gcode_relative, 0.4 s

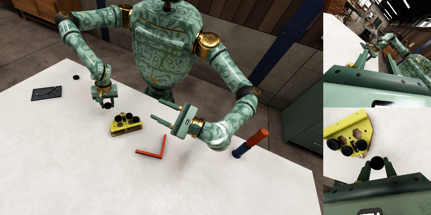R 485 -86 103, -1 0 -100, 67 -74 0, 37. L 540 206 321, 1 -100 0, -87 -1 50, 50. Base. Camera 852 313 711, -63 -19 -75, -44 89 14

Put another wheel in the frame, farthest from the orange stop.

T1 G91 G1 X40.8 Y57.7 Z-14.9 A-0.2 B0.1 C6.3 S24.9
